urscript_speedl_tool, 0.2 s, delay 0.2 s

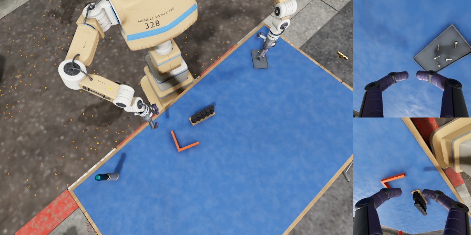R -152 975 275, 32 95 -1, 1 1 100, 40, tips 0 -29 130, 0 28 131. L 474 1039 679, -10 96 -26, 64 26 73, 14, tips 0 16 130, 0 -15 130. Base. Camera 1136, -5 96 28, 100 5 0

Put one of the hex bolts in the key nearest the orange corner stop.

speedl(in_tool([0.000, 0.000, 0.000, 0.00, 0.00, 0.00]), a=5) # right
rq_move(175) # right
set_thumb([0.000, 0.000, 0.000]) # right
set_index([0.000, 0.000, 0.000]) # right
speedl(in_tool([-0.051, 0.109, 0.019, -0.49, -0.22, -0.89]), a=5) # left
rq_move(227) # left
set_thumb([0.000, 0.000, 0.000]) # left
set_index([0.000, 0.000, 0.000]) # left
set_base([0.000, 0.000, 0.00])
